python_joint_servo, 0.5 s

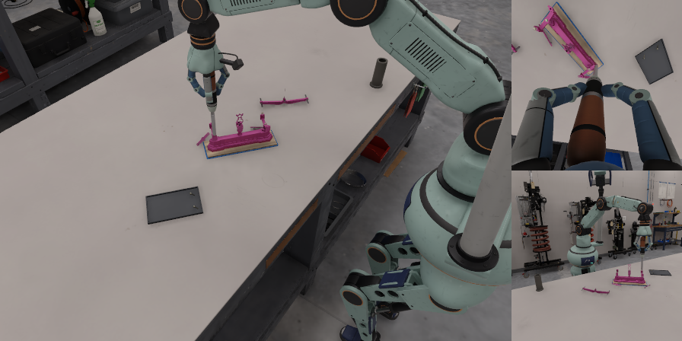R joints -17 42 56 -4 72 -56, 606 181 228, 2 -1 -100, 27 96 0, 22, tips 0 -25 145, 15 7 144, -14 6 144. Torso joints 253. Base. Camera -13 787 836, 42 -55 -73, -80 -60 -1
arm.servo_j([-0.296, 0.738, 0.976, -0.065, 1.255, -0.982])
arm.gripper.move(0.022)
arm.move_thumb(0.000, -0.025, 0.145)
arm.move_index(0.015, 0.007, 0.144)
arm.move_middle(-0.014, 0.006, 0.144)
torso.move(0.253)
base.move(0.000, 0.000, 0.000)

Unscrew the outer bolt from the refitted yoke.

arm.servo_j([-0.288, 0.721, 1.012, -0.042, 1.230, -1.875])
arm.gripper.move(0.007)
arm.move_thumb(-0.001, 0.005, 0.128)
arm.move_index(-0.006, -0.010, 0.128)
arm.move_middle(0.010, -0.016, 0.122)
